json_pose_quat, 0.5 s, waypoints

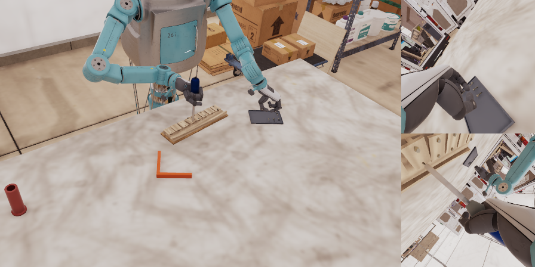R 532 -157 167, 94 -33 -4, 33 94 -1, 0, tips 37 63 103, 20 34 73, 5 33 72. L 615 182 43, 0 0 -100, -60 -80 0, 0, tips 18 -36 106, 18 -58 108, 6 -44 74. Base. Camera 1548 -922 1060, -61 47 -64, 57 82 6
{"right": {"position": [0.532, -0.157, 0.167], "rotation": [0.683, 0.118, 0.711, -0.119], "gripper": 0.000, "thumb": [0.037, 0.063, 0.103], "index": [0.020, 0.034, 0.073], "middle": [0.005, 0.033, 0.072]}, "left": {"position": [0.615, 0.182, 0.043], "rotation": [0.000, 0.948, -0.318, -0.001], "gripper": 0.000, "thumb": [0.018, -0.036, 0.106], "index": [0.018, -0.058, 0.108], "middle": [0.006, -0.044, 0.074]}, "base": [0.000, 0.000, 0.000]}

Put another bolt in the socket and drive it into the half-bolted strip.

{"right": {"position": [0.532, -0.157, 0.161], "rotation": [0.680, 0.120, 0.713, -0.118], "thumb": [0.035, 0.066, 0.102], "index": [0.022, 0.047, 0.057], "middle": [0.005, 0.044, 0.057]}, "left": {"position": [0.616, 0.182, 0.043]}}
